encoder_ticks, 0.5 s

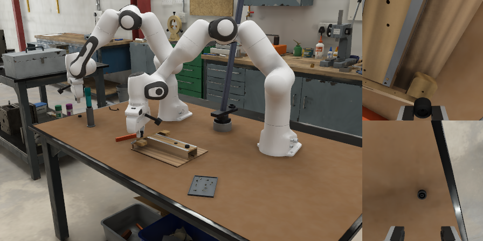R joints -21 24 -28 126 20 34 -44, 424 -778 110, 0 0 -100, -33 -94 0, 44. L joints 69 36 -23 108 22 40 -29, 489 -101 89, -1 0 -100, 88 47 -1, 21. Camera 1456 1134 686, -67 -67 -33, -70 71 -1
1815,2325,1733,3478,2273,2439,1553,44,2837,2463,1782,3280,2301,2500,1716,21

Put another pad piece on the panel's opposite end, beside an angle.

1771,2412,1792,3465,2339,2366,1507,44,2837,2463,1782,3279,2301,2500,1716,15
